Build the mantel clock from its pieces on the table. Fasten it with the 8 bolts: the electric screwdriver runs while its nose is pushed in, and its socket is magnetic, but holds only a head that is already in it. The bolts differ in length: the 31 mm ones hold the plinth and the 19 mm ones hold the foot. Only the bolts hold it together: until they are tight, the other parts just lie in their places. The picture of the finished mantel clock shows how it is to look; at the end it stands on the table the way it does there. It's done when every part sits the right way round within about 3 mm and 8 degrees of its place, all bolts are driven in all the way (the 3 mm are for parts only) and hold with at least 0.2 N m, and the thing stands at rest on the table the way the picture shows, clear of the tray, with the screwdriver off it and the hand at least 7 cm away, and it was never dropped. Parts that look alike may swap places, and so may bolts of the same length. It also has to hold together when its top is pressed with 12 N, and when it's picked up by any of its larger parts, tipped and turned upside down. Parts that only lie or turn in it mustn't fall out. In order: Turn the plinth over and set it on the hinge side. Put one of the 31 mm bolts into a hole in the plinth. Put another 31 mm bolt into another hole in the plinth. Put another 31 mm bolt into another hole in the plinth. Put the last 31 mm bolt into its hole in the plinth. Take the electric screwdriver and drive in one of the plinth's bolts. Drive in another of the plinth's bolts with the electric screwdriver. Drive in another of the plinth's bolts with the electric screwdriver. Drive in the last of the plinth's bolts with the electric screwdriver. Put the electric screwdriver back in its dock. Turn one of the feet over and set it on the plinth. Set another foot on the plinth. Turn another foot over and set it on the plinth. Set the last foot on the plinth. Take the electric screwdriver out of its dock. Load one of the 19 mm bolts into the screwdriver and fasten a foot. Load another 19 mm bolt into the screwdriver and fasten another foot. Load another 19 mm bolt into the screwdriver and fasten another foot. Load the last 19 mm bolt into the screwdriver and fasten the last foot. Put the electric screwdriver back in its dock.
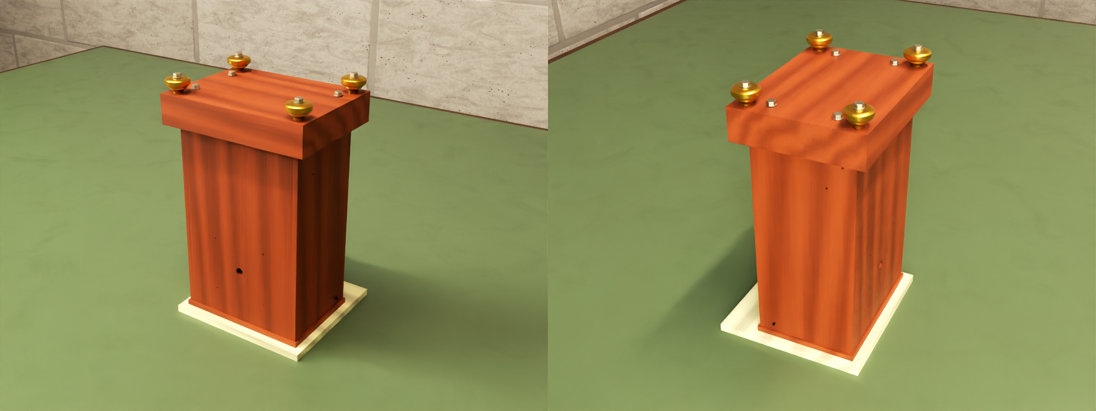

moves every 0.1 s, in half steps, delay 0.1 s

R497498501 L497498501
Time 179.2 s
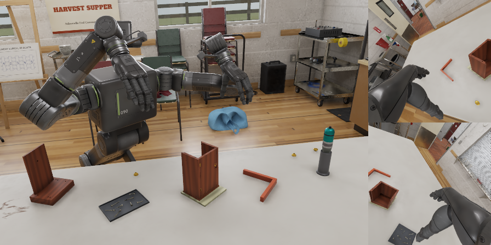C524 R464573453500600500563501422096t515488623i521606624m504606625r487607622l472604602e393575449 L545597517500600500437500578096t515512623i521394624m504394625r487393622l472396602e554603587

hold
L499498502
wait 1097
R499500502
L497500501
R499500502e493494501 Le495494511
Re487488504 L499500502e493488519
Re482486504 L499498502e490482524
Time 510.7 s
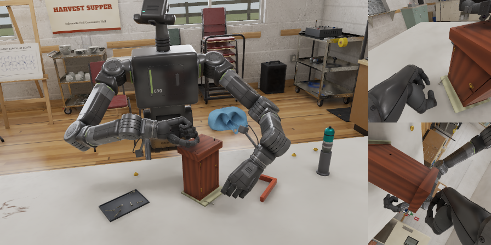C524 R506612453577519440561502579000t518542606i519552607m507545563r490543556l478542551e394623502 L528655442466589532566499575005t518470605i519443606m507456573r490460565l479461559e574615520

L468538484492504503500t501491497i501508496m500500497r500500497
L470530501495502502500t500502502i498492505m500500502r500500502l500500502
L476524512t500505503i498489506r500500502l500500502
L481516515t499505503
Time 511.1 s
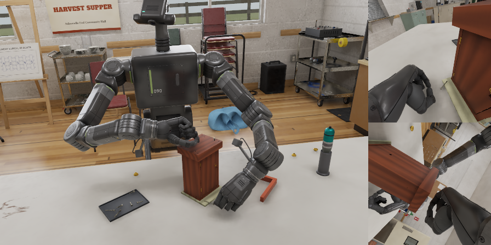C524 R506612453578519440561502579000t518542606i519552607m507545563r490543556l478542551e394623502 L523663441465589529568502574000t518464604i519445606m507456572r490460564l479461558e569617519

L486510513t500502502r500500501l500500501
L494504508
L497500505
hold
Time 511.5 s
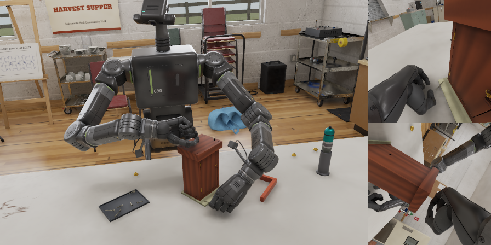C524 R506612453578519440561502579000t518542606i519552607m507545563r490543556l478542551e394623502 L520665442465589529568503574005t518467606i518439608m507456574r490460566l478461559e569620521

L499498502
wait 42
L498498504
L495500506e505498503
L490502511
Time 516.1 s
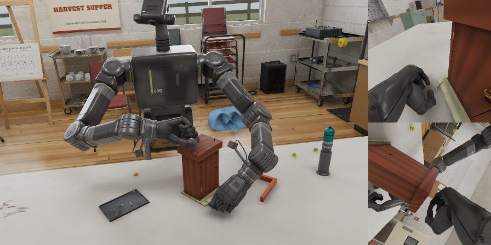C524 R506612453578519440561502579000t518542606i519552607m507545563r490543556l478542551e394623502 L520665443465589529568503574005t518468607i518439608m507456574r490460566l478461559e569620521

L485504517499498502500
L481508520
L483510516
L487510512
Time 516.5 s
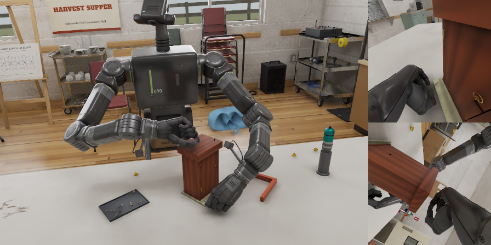C524 R506612453578519440561502579000t518542606i519552607m507545563r490543556l478542551e394623502 L517667446464589528567503574005t518468607i518439608m507456574r490460566l478461559e571622523

L495510506
hold
L499500502
hold
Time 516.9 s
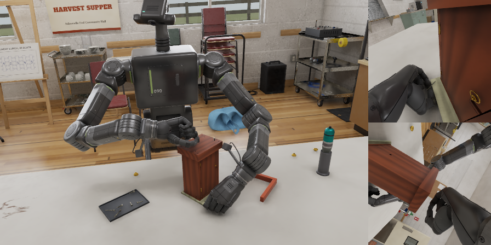C524 R506612453578519440561502579000t518542606i519552607m507545563r490543556l478542551e394623502 L516669447464589528567503574005t518468607i518439608m507456574r490460566l478461559e571623524

L499498502
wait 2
L499498502
L499500502
L499502502
L499504502
L499504502
Lt499500500
hold
Li500501500
Lt499499500i500501499
Lt499497499i500503498m500500499r500500499l501500499
Lt500494498i501505497m500500497r500500497l501500497
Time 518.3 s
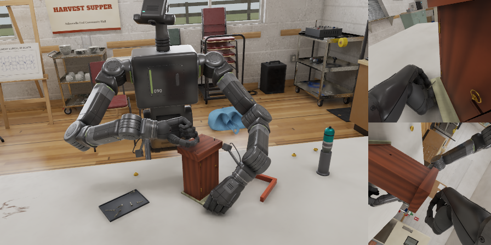C524 R506612453578519440561502579000t518542606i519552607m507545563r490543556l478542551e394623502 L516669447464589528567503574004t519467605i518440607m507456574r490460566l478461559e570623524

Li501505498
Lt500496499m500500497r500500497
L499500502t499498500i500502500m500500497r500500497l501500498
L499500502t499498500i500502500m500500497l501499498
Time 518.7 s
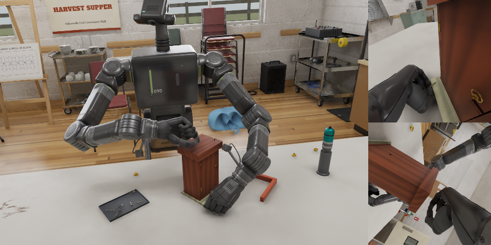C524 R506612453578519440561502579000t518542606i519552607m507545563r490543556l478542551e394623502 L516670447464589528567503574000t519461604i519445605m507456570r490460562l479461556e570623524

L499502502t499498500i500502500m500500497r500500497l500499498
Lt499498500i500503500m500500497r500500497l500500498
Lt499497500m500500497l500500498
Lm500500497r500499498l500499498
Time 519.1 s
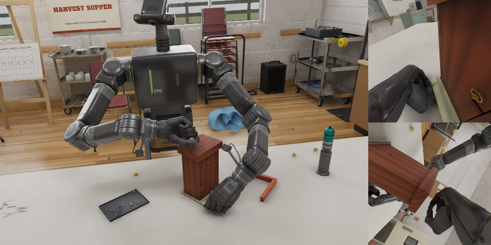C524 R506612453578519440561502579000t518542606i519552607m507545563r490543556l478542551e394623502 L516670447464589528567504574000t519460604i519446606m507456566r490460559l479460554e570623524

Lt499499501i500501501m500499498
Li500501500m500499500r499498500l500499500
Lm500500502l500500501
Lt499498500r500499501
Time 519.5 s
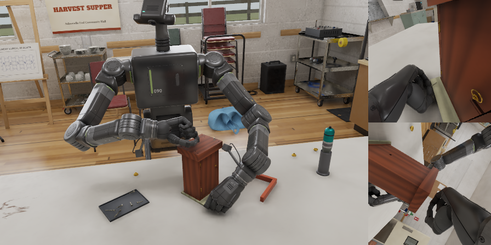C524 R506612453578519440561502579000t518542606i519552607m507545563r490543556l478542551e394623502 L516669447464589528567504574000t519460604i519446606m507455564r490459558l478459552e570623524

Lr500500501l500501501
Lm500500501
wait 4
Le453546512
hold
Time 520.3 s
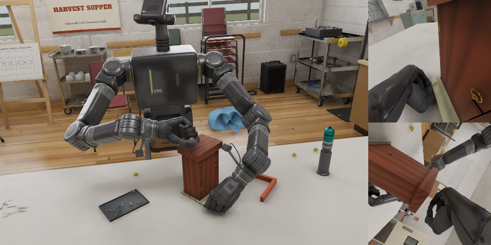C524 R506612453578519440561502579000t518542606i519552607m507545563r490543556l478542551e394623502 L516669446464589528567504574000t518460604i519446606m507456566r490459559l478460553e570623524

Lt500499500i500502499
hold
R501498503
hold
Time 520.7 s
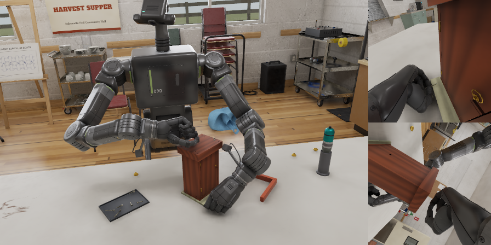C524 R506612453578519440561502579000t518542606i519552607m507545563r490543556l478542551e394623502 L516669446464589528567504574000t518459604i519446606m507456567r490459559l478460553e564629525

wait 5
L500500504
L501498503
L501490503
L501480503
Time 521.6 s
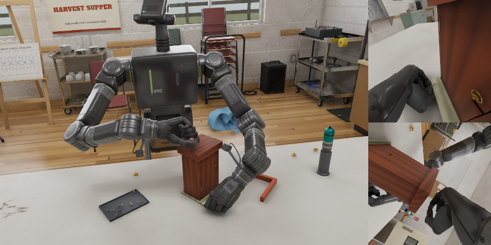C524 R506612453578519440561502579000t518542606i519552607m507545563r490543556l478542551e394623502 L516669446464589528567503574000t518459604i519446606m507456567r490459559l478460553e564629525

L501478503
L499482502
L499490502
Lt501498500
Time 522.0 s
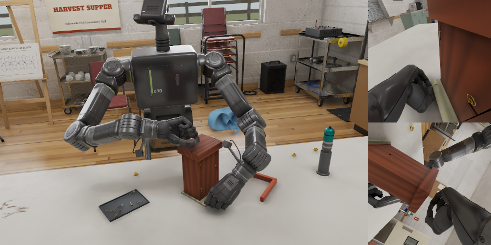C524 R506612453578519440561502579000t518542606i519552607m507545563r490543556l478542551e394623502 L516666447464589528567503574000t518459605i519446606m507456567r490459559l478460553e565628525

hold
hold
Li500503499
hold
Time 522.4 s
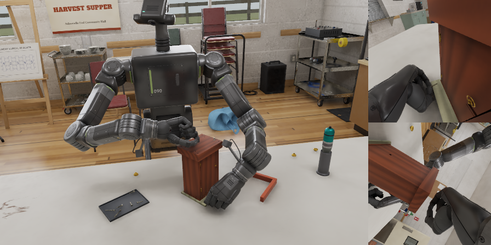C524 R506612453578519440561502579000t518542606i519552607m507545563r490543556l478542551e394623502 L516666447464589528567503574000t519459605i519446607m507456567r490459559l478460553e565628525

hold
Lt500498499
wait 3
Lt500497499
hold
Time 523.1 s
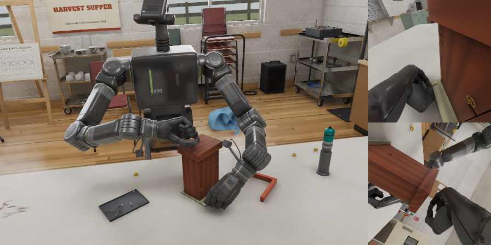C524 R506612453578519440561502579000t518542606i519552607m507545563r490543556l478542551e394623502 L516666447464589528567503574000t519459605i519446607m507456567r490459559l478460553e565628525

Li501504498
Lt500496498i501505498m500500499r500499499
Li501505497m500500498l501499499
Lt501495497i501506497r500499498
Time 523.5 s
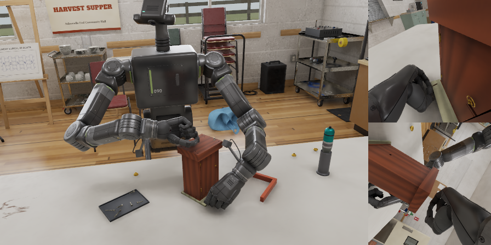C524 R506612453578519440561502579000t518542606i519552607m507545563r490543556l478542551e394623502 L516666447464589528567503574000t518459606i519446607m507456566r490458559l478460553e565628525

Lm500499498r500499498l500499498
hold
Lm500499498
Lr500500499
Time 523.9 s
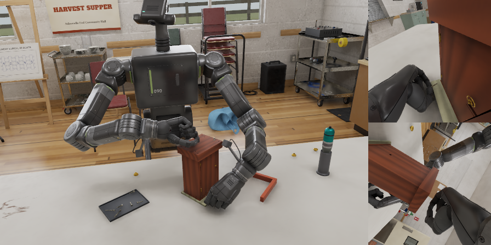C524 R506612453578519440561502579000t518542606i519552607m507545563r490543556l478542551e394623502 L516666447464589528567503574000t519459606i519447608m507455563r490457557l478458551e565628525

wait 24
L503494499
L507490495
L518482487
L528470481496502500500
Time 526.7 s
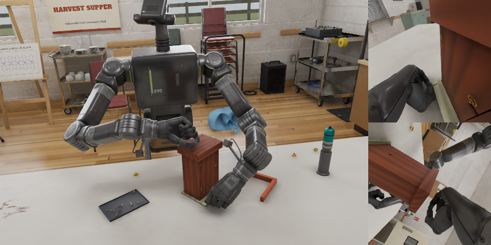C524 R506612453578519440561502579000t518542606i519552607m507545563r490543556l478542551e394623502 L517665446464589528567503574000t519459606i519447608m507455563r490457556l478459551e565628525

L535454475485508499500
L537442476477512497500
L531436484471514496500
L522438496468516497500
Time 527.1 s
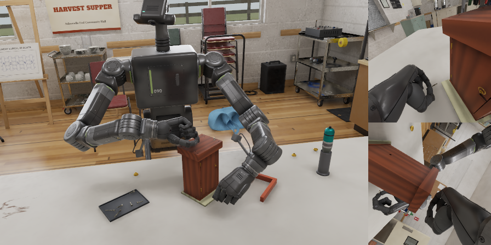C524 R506612453578519440561502579000t518542606i519552607m507545563r490543556l478542551e394623502 L524655440467592519571511569000t519459606i519447608m507455563r490457556l478459551e569622522

L514440503468516497500
L507444508468516497500
L506448510468516497500
L504452513470516498500
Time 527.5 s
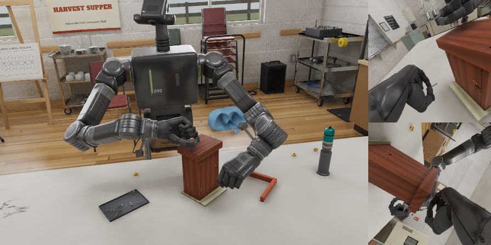C524 R506612453578519440561502579000t518542606i519552607m507545563r490543556l478542551e394623502 L528643440470596500580525555000t519459606i519447608m507455563r490457556l478459551e573622525

L502452514470516498500
L501454516467516499500
L500456518468514497500
R499496502 L497458519470516498500
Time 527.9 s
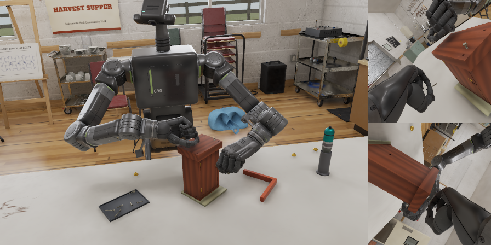C524 R506612453578519440561502579000t518542606i519552607m507545563r490543556l478542551e394623502 L528634441471594483585534541000t519459606i519447608m507455563r490457556l478459551e576622528

R496492503 L496460521470516498500
R495484506 L496460521468516497500
R490472511502502501500 L494462521468516497500
R487462512504504505500 L493464523470516498500
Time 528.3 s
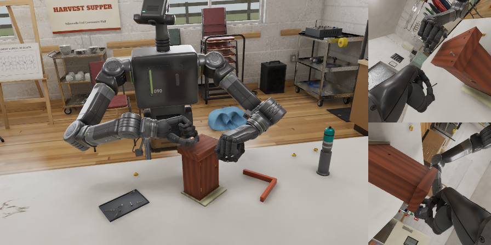C524 R506610454577519440561502579000t518542606i519552607m507545563r490543556l478542551e393622502 L528624445470587462590539519000t519459606i519447608m507455563r490457556l478459551e580624533

R490464506512508511500 L492464525470516498500
R497472501521512515500 L491464527468516497500
R502478496524516519500 L493466528468516497500
R505480496524516519500 L491468527470516498500
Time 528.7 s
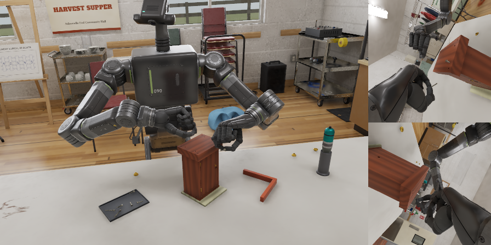C524 R504604455572530438565499576000t518542606i519552607m507545563r490543556l478542551e391615498 L526617449467579448592540502000t519459606i519447608m507455563r490457556l478459551e581626536

R505482496524514519500 L491466527467516499500
R505486494526514520500 L487470529468516497500
R505486494526516520500 L488470532468516497500
R505484494524516519500 L487472534470516498500
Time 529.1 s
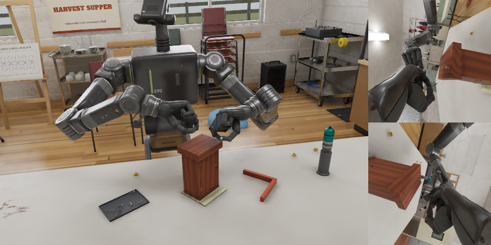C524 R505602453559551438574497567000t518542606i519552607m507545563r490543556l478542551e394605492 L524610454462565435592536481000t519459606i519447608m507455563r490457556l478459551e582628540

R504484493523516521500 L484474535470516498500
R506484492523514521500 L483476538468516497500
R507486490524514519500e532450481 L481478542468516497500e502512521
R507486490524516519500 L479480545468516497500
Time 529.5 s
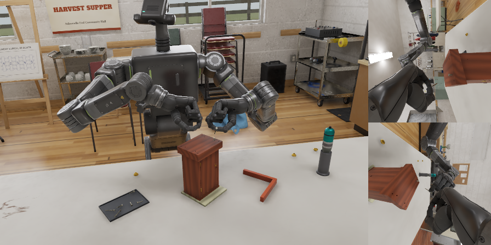C524 R506600451543570443582497558000t518542606i519552607m507545563r490543556l478542551e401595488 L521604462454549426589527463000t519459606i519447608m507455563r490457556l478459551e582631544

R505484491522516518500 L477486549470516498500
R505486491520514517500 L474496552470516498500
R504488493516510513500 L472514551470516498500
R502490496510506507500 L473530549470514498500
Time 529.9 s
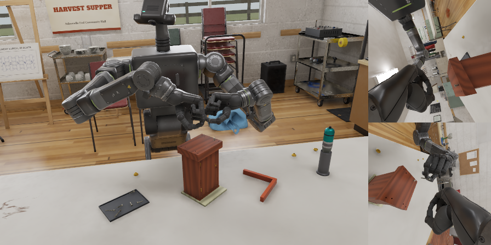C524 R507598449526584452588500548000t518542606i519552607m507545563r490543556l478542551e408586484 L516601472446532422584515448000t519459606i519447608m507455563r490457556l478459551e581635550

L481540533479510498500
L490540515487508498500
R497498501500500500500 L495528504
L497516501
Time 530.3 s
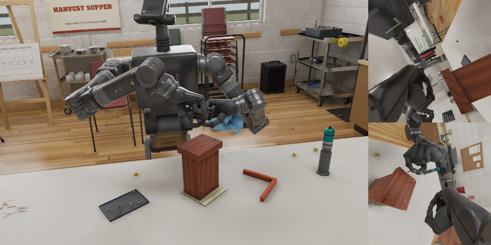C524 R507597449522587455589500545000t518542606i519552607m507545563r490543556l478542551e411583484 L512609479440520422580504440000t519459606i519447608m507455563r490457556l478459551e577642559

L499506502
hold
hold
L497498501
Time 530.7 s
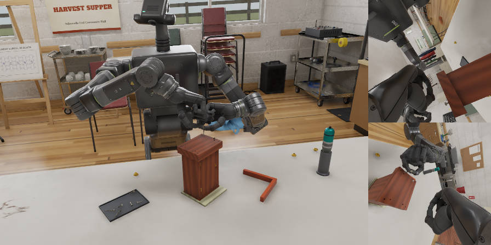C524 R507597449522587456589500545000t518542606i519552607m507545563r490543556l478542551e411583484 L512611479440520423579504439000t519459606i519447608m507455563r490457556l478459551e577642560

R499498502
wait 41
L499498502496500498500
L499498502495500497500
L498498499494500495500
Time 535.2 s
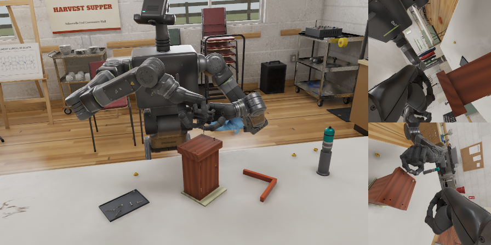C524 R507597449522587456589500545000t518542606i519552607m507545563r490543556l478542551e411583484 L512611479440519422579503439000t519459606i519447608m507455563r490457556l478459551e577642560

L498500499492500494500
L499502502492500494500
L499504502494500495500t501494497
hold
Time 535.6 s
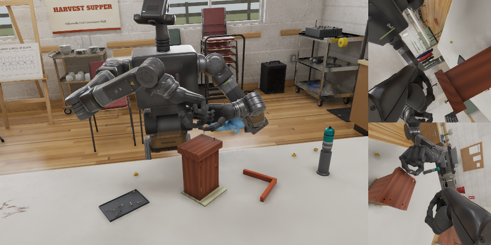C524 R507597448522587456589500545000t518542606i519552607m507545563r490543556l478542551e411583484 L512611478441518421579496439000t519459606i519447608m507455563r490457556l478459551e577642560

L497502501498500499500
hold
hold
L499498502
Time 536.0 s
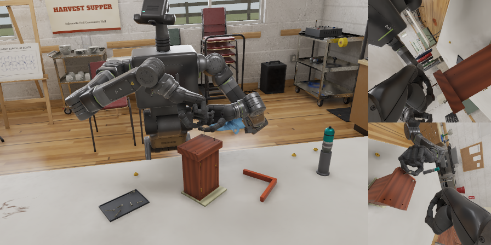C524 R507597449522587456589500545000t518542606i519552607m507545563r490543556l478542551e411583484 L512612478441517421579495439000t519459606i519447608m507455563r490457556l478459551e577642560

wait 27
L499500502
hold
L499500502
L498500504
L498500504
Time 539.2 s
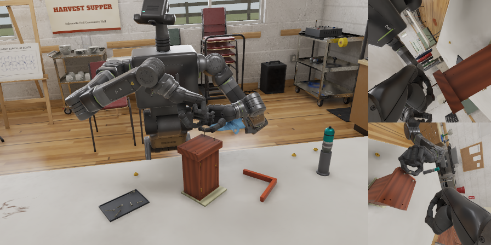C524 R507597449522587456589500545000t518542606i519552607m507545563r490543556l478542551e411583484 L512612478441517421579495439000t519459606i519447608m507455563r490457556l478459551e577642560

L499500502
hold
L497500501
hold
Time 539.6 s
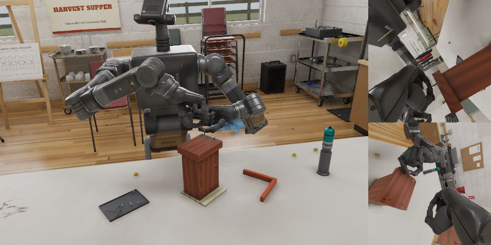C524 R507597449522587456589500545000t518542606i519552607m507545563r490543556l478542551e411583484 L512613478441517421579495439000t519459606i519447608m507455563r490457556l478459551e577642561

L499502502
L499506502
L499510502
L497510501
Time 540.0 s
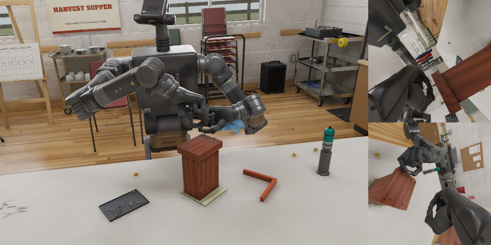C524 R507597449522587456589500545000t518542606i519552607m507545563r490543556l478542551e411583484 L512614478441517421579495439000t519459606i519447608m507455563r490457556l478459551e577643561

L499506502
L499502502
hold
hold
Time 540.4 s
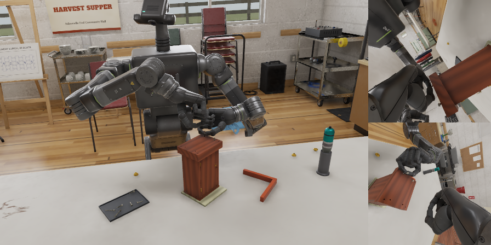C524 R507597449522587456589500545000t518542606i519552607m507545563r490543556l478542551e411583484 L512616478441517421579495439000t519459606i519447608m507455563r490457556l478459551e577643562

hold
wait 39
Lt500497498i501503498
Lt500499500i500501500
Lt500501500i500499500
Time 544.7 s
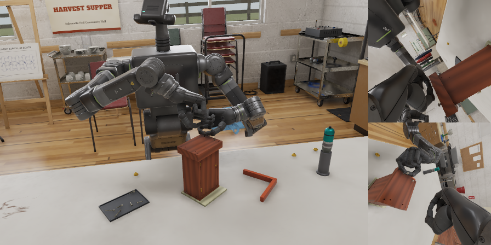C524 R507597449522587456589500545000t518542606i519552607m507545563r490543556l478542551e411583484 L512616478441517421579495439000t519459606i519447608m507455563r490457556l478459551e577643562

Lt500502500i500498500
Lt500503500i500497500
Lt500505500i499495500m500501503r500501502l500501501
Lt499504500m500501506r500503503l501502503
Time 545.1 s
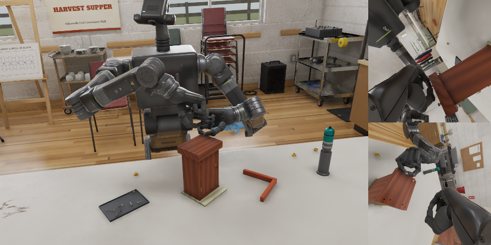C524 R507597448522587456589500545000t518542606i519552607m507545563r490543556l478542551e411583484 L512616478441517421579495440000t519461606i519444608m507455563r490457556l478459551e577643562

Lt499503500i499497500m500502507r500502506l501502506
Lt499502500m499501507r500501504l500500504
Lm499500502r500500503l500500502
Lm500500502r500500502l500500502
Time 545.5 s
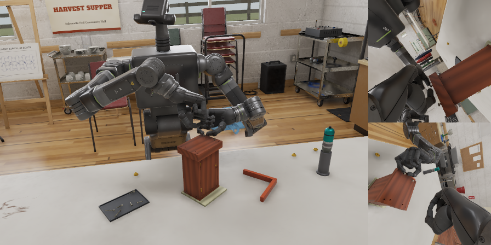C524 R507597449522587456589500545000t518542606i519552607m507545563r490543556l478542551e411583484 L512616478441517421579495439001t518465606i518440608m506457571r490460562l478460556e577643562

Lm500500502r500500502
Lm500500502r500500502
Lm500500502r500500502l500500502
Lm500499502r500500502
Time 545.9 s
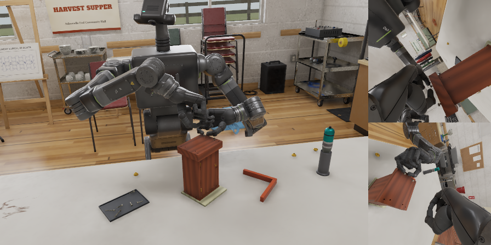C524 R507597449522587456589500545000t518542606i519552607m507545563r490543556l478542551e411583484 L512616478441517421579495439002t518466606i518440608m506457572r490460564l478461558e577643562

hold
hold
hold
hold
